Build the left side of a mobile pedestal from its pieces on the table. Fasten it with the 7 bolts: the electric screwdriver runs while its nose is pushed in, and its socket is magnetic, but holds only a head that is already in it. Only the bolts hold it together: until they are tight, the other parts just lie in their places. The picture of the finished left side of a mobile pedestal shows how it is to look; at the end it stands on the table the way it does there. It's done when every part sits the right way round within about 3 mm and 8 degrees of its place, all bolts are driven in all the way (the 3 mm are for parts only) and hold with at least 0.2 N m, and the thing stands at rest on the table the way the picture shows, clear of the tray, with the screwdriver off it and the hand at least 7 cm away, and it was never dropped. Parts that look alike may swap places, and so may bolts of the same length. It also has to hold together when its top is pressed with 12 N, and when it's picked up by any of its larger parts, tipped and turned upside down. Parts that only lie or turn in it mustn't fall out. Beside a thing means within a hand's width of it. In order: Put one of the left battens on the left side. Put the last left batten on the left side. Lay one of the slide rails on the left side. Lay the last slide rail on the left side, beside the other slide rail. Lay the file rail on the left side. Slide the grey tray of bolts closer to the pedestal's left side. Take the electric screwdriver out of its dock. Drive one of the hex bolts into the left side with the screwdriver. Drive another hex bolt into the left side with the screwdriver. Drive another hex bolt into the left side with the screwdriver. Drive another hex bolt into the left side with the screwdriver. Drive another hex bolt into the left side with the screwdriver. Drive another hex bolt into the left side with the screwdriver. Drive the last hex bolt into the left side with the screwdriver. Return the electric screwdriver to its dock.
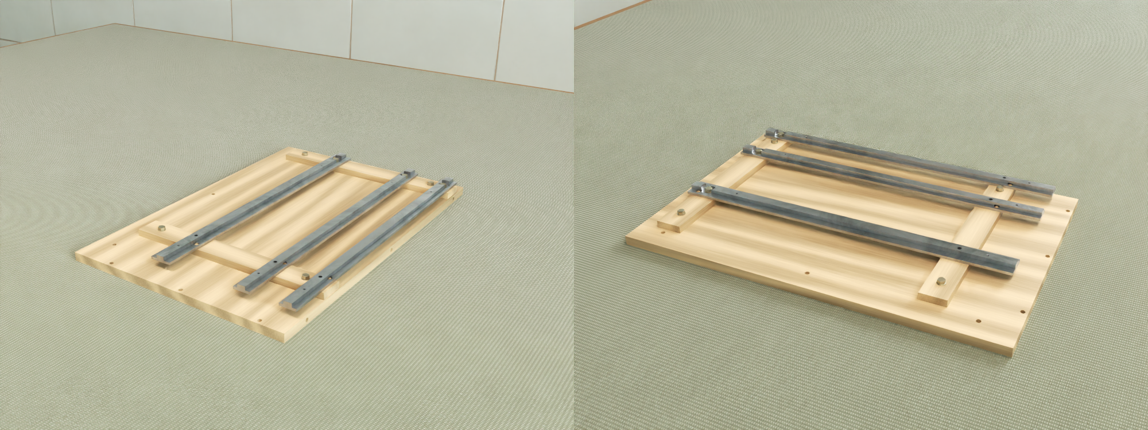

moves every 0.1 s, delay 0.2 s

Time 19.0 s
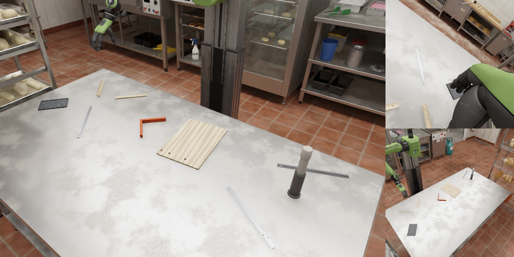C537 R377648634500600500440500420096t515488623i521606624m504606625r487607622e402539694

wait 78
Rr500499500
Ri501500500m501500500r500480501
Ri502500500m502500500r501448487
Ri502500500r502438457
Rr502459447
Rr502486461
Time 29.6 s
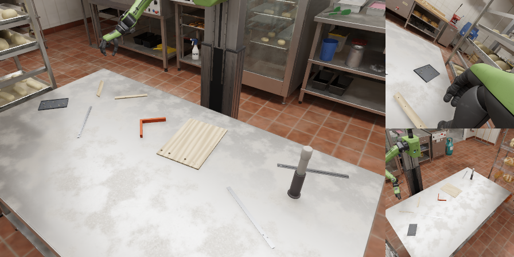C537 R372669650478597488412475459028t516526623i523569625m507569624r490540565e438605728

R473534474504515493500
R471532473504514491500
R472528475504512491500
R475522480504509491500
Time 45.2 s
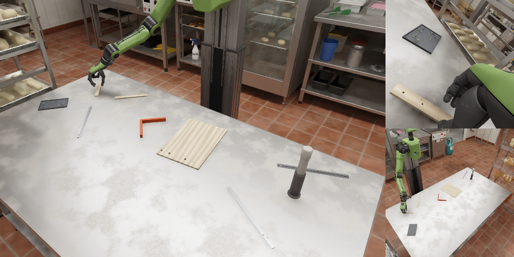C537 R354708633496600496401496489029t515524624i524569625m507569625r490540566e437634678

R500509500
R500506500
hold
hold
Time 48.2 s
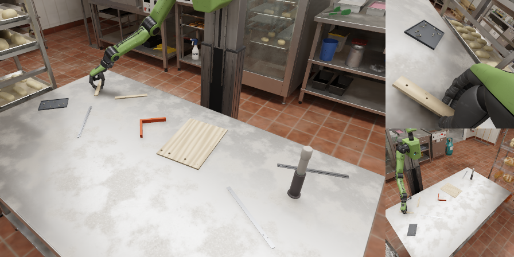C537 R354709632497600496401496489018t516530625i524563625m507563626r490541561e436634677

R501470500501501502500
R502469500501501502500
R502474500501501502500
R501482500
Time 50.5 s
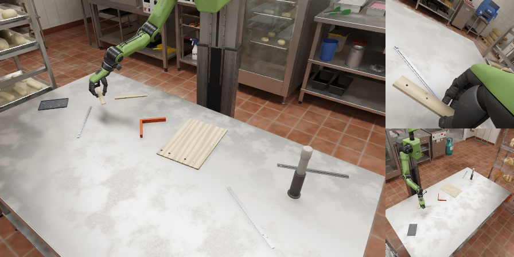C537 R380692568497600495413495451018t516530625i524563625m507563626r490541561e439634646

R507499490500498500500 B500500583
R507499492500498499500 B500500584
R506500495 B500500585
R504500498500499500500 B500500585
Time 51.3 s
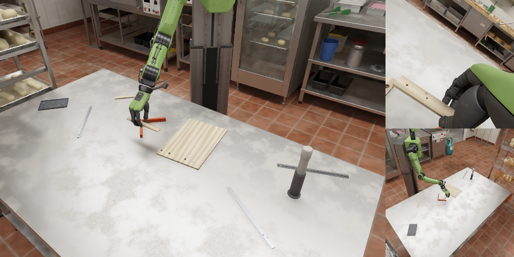C537 R448692507501600494450496414017t516530625i524563625m507563626r490541561e461635604

R491500504500502500500 B500500570
R489500505500503500500 B500500565
R487500505500503500500 B500500559
R485500505500503501500 B500500551
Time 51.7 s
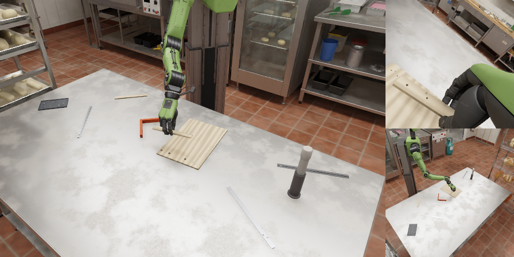C537 R479692494502600494466495406017t516530625i524563625m507562626r490541561e472635593

R483500505499503501500 B500500543
R481500505499504501500 B500500535
R479500505500504501500 B500500527
R478500505500505501500 B500500518
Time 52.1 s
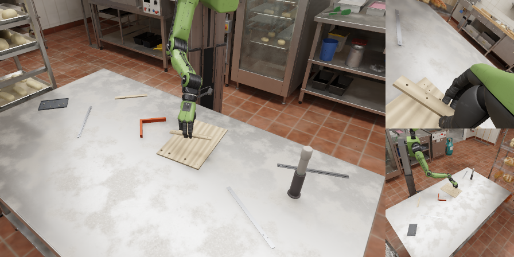C537 R494692491501600494474494403017t516530625i524563625m507562626r490541561e477634588

R477501505499505501500 B500500509
R477501505499505501500
R480501505499504501500
R486500504
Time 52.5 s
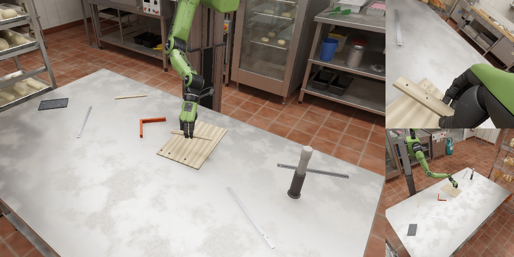C537 R491692491499600493471493405017t516530625i524563625m507562626r490541561e474634588

R492500502500502501500
R498500500500501500500
hold
hold
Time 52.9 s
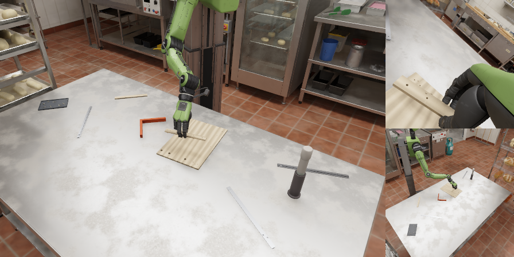C537 R487693492498600493468493405017t516530625i524563625m507562626r490541561e471633589

hold
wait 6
R498500497500501500500
R496500493500502500500
R493501487501504499500
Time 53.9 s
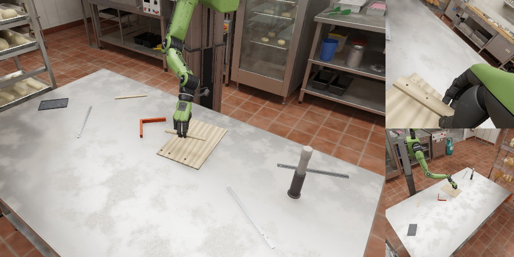C537 R487693492498600493468492405017t516530625i524563625m507562626r490541561e472633589

R490501482501506499500
R487500478501507499500
R484500476501508498500
R484499478501508498500i499498500
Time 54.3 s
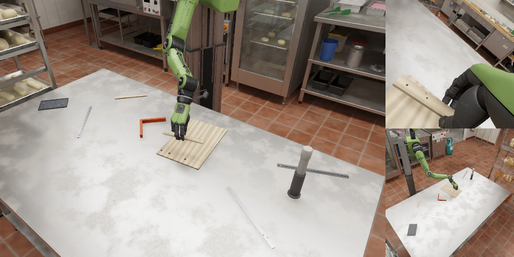C537 R483693486499600494462494408017t516530625i524563625m507562626r490541561e476630581

R487498484501506499500
R492498491
R496499497500501500500t501505499
R498499500
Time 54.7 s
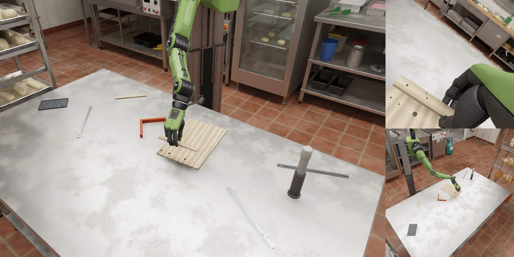C537 R478693478501600496453497412017t516530625i524563626m507562626r490541561e480625573

hold
hold
hold
hold
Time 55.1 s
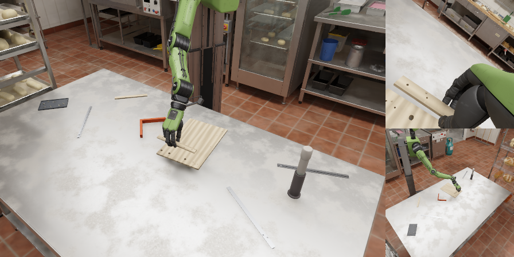C537 R477693478501600496453497412017t516530625i524563626m507562626r490541561e480625573

Rt500505499
R500503500e500503500
R500510500e500511500
R501519500e500519500
R501524500e500525500
R501526500t499505499e500527500
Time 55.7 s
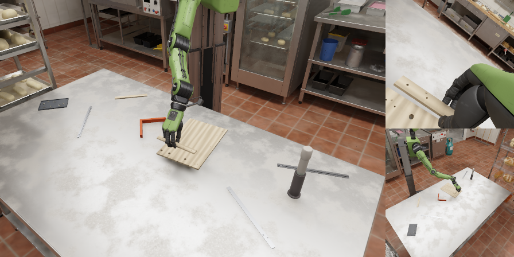C537 R477696478501600496453496412017t516530625i524563626m507562626r490541561e480629573

R500523500e499525500
R500517500e499519500
hold
R500501500
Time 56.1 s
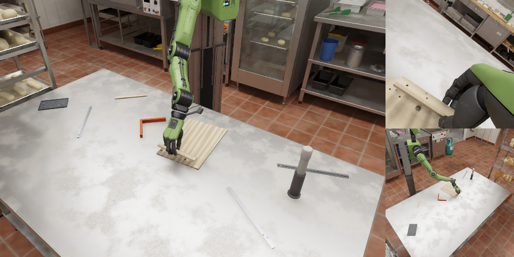C537 R477706478501600496453497412017t516530625i524563626m507562626r490541561e480639573

hold
hold
hold
hold
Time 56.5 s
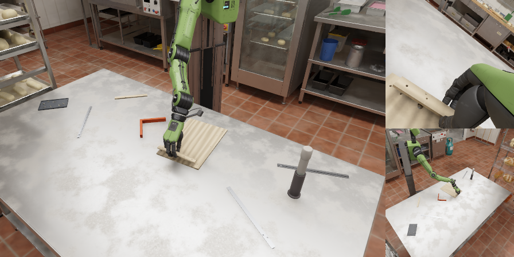C537 R477707478501600496453497412017t516530625i523563626m507562626r490541561e480639573

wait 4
R502501502499499500500
R504502503498499499500
R503503503
R501503501
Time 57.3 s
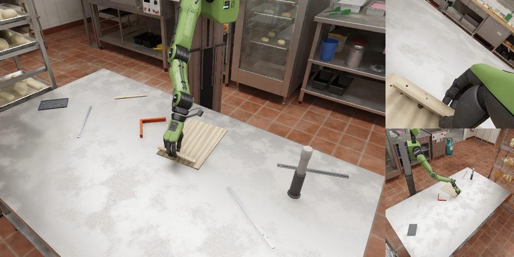C537 R478707478501600495454496411017t516530625i523563626m507562626r490541561e479640574

R500503500500499500500
hold
R500500500500500500500
Ri500498499
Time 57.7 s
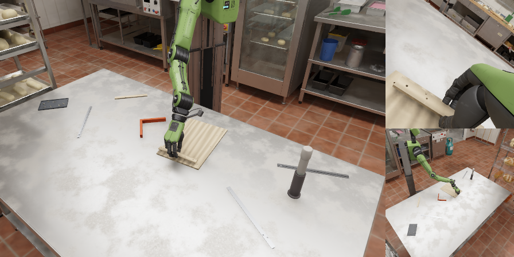C537 R478709479502600494454495411017t516530625i523563626m507562626r490541561e479640574

hold
hold
hold
hold
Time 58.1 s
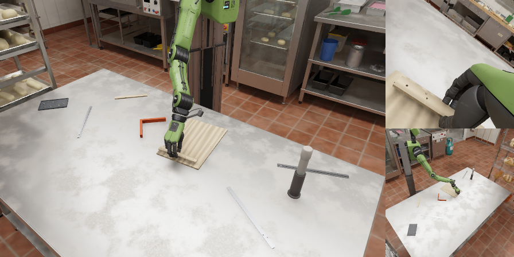C537 R478709479502600494454495411017t515530625i524563625m507562626r490541561e479640574

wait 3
R500501500501500500500
R500501499502500501500
R501501499t501506499
R500501499
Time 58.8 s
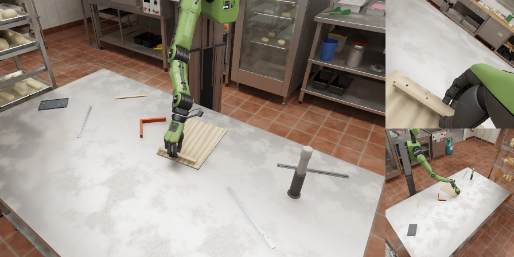C537 R478709478501600495454496411017t515530625i524563625m507562626r490541561e480639573

hold
R500500501
R500501501
R500501501501501500500
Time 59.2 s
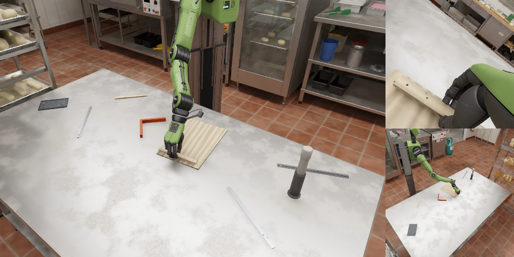C537 R478709478501600496454497411017t516530625i524563625m507562626r490541561e481639573

R500501500
Rt499505499
hold
R500501500500499500500
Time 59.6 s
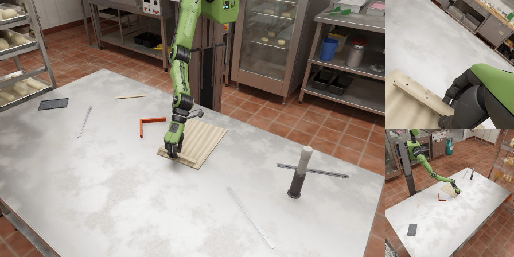C537 R478709478501600497454498411017t516530625i524563625m507562626r490541561e481639572

hold
R501502501t500506498
hold
R500502500
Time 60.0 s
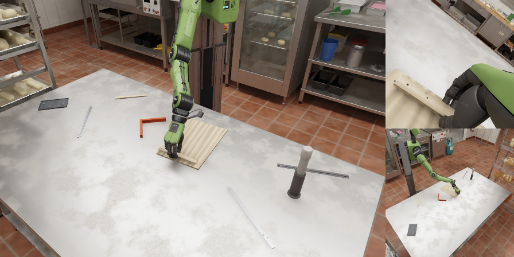C537 R478709478501600496454497411017t516530625i524563625m507562626r490541561e481639572

hold
R500501500
hold
hold
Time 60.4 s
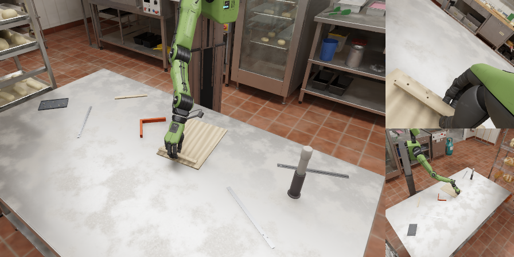C537 R478710478501600496454497411017t515530624i524563625m507562626r490541561e481639572

hold
hold
Rt501505499
hold
hold
R500500501
R500499501500499501500
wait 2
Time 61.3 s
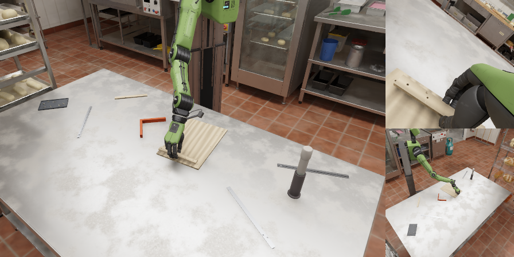C537 R478710479501600497455497411017t516530624i524563625m507562626r490541561e481639573

hold
hold
Rt500505499
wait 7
R500499500
R500498500
R500498500
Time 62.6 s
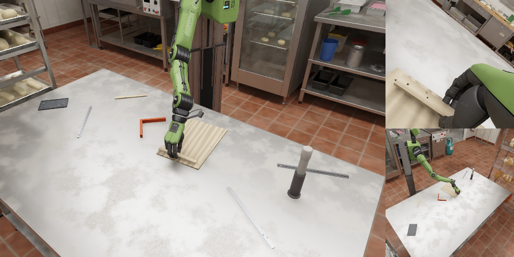C537 R478709479501600497455497411018t516530625i524563625m507562626r490541561e481639573

R500498500
hold
hold
hold
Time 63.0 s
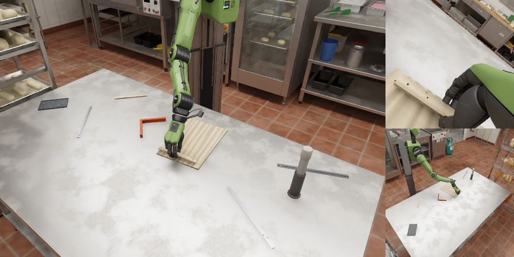C537 R478709478500600496455497411018t516530625i524563625m507562626r490541561e480639573

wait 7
R501500500
R501501500500499501500
hold
R500501500
R500502500500500500500
Rt499505499
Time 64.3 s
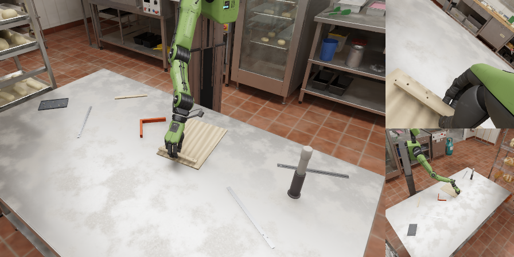C537 R478709478500600497456497410018t516530625i524563625m507562626r490541561e481639573

hold
R500500500500499501500
R500501501
R500501501500501500500
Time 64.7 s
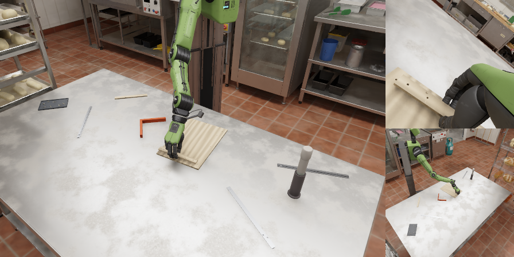C537 R478709478500600497456497410018t515530625i524563625m507562626r490541561e481639573

Rt500505499
R501501500501501499500
hold
R500502500500500500500t501505499
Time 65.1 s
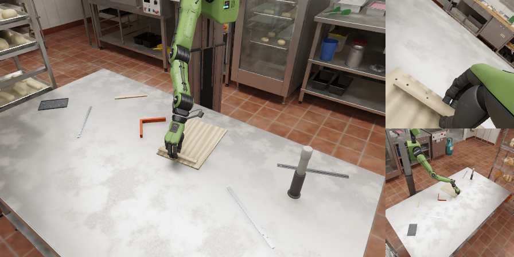C537 R478710479500600497456497410017t515530625i524563625m507562626r490541561e481639572

hold
R499502501500499501500
hold
R500502501500500500500
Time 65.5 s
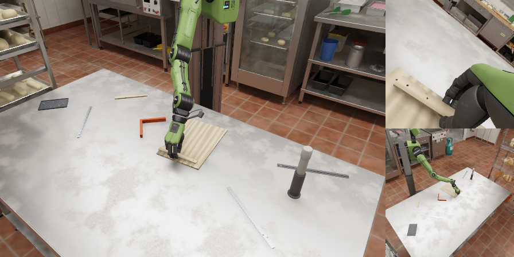C537 R478710479500600497456498410017t515530625i524563625m507562626r490541561e481639572

hold
R500503500
Rt502505499
hold
hold
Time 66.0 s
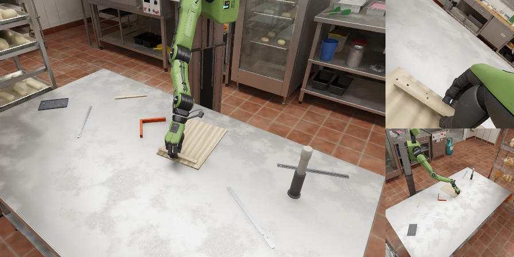C537 R479710478500600497456498410017t514530625i524563625m507562626r490541561e482638572

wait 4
R499503501
R499504501500501500500
hold
R499504501500500500500
R499504501500500500500t503505499
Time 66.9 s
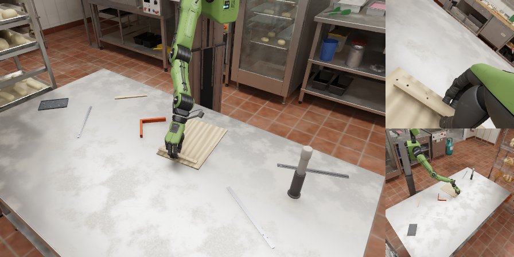C537 R479710478500600498456498410017t514530624i524563625m507562626r490541561e482638572

R499504501500501499500
R499504501500502499500
hold
hold
R499504501500499501500
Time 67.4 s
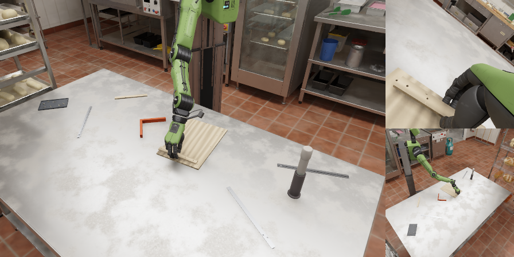C537 R479710478501600497454498411017t514530624i524563625m507563626r490541561e482638571

hold
hold
hold
hold
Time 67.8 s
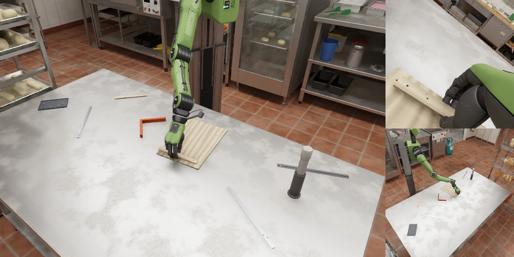C537 R479710478501600498455498411017t514530624i524563625m507563626r490541561e482638571

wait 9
R498502501499501499500
R498501502498502499500
R498501502498501499500
R498501501
hold
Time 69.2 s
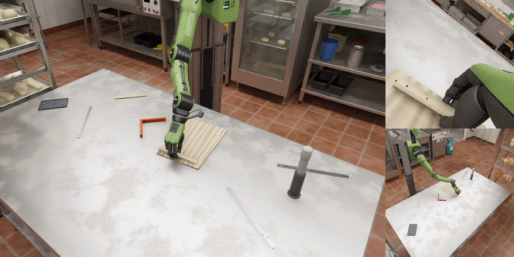C537 R479710479502600496454497411017t515530624i524563625m507563626r490541561e481639573

R499501500
hold
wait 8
R499502500499498501500
R499503500
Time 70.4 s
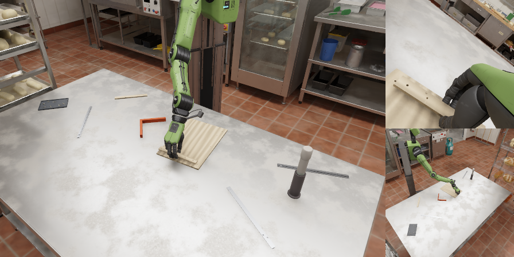C537 R478710479502600496454497411017t516530624i524563625m507562626r490541561e481639573

R499503501
hold
R499503501500501500500
hold
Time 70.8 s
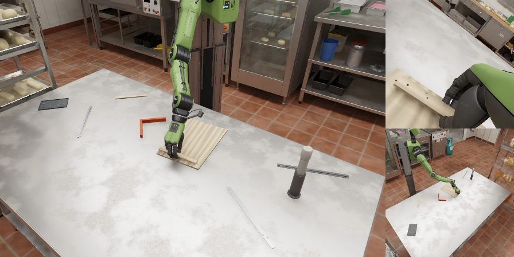C537 R479710479501600495455496411017t515530624i524563625m507562626r490541561e480639573

R499503500500501500500
hold
R499503500500500500500
R499503501500499501500
